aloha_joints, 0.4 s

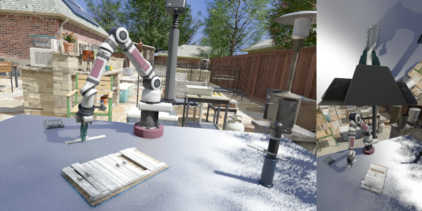R joints 45 40 116 -49 37 32, 189 -301 26, -26 -21 -94, -73 -60 33, 13. Camera 1064 57 396, -98 -1 -21, -3 100 7
[0.783, 0.701, 2.032, -0.849, 0.643, 0.550, 0.17]

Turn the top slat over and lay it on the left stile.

[0.954, 0.564, 2.101, -0.416, 0.563, 0.030, 0.22]
